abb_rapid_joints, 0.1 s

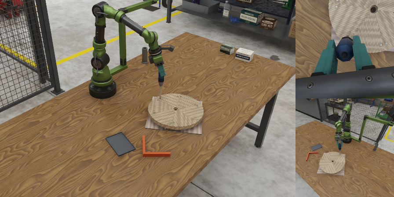R joints -21 0 -7 113 -5 62 125, 360 130 223, 20 23 -95, 72 -69 -1, 31. Camera 1272 -1065 1079, -53 63 -57, 76 65 2
MoveAbsJ [-21.4,0.4,-7.0,112.6,-4.5,61.6,125.4], vmax, fine, tool0;
g_MoveTo 31.2;

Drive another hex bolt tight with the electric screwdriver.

MoveAbsJ [-21.4,0.7,-6.9,113.2,-4.2,60.5,125.6], vmax, fine, tool0;
g_MoveTo 0.0;
